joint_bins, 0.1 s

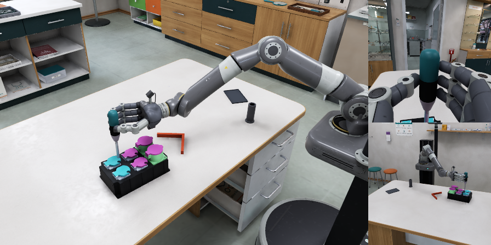R joints -24 59 23 75 112 50 -80, 672 671 260, 30 95 0, 95 -30 0, 29, tips 0 -29 176, 30 24 178, 0 24 178, -30 24 178. Torso joints 680. Base. Camera -129 1197 915, 55 -61 -57, -74 -67 1

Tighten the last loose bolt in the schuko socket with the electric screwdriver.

127 130 128 122 126 125 133 24 128 128 128 128 128 128 128 128 128 128 128 128 128 128 128 128
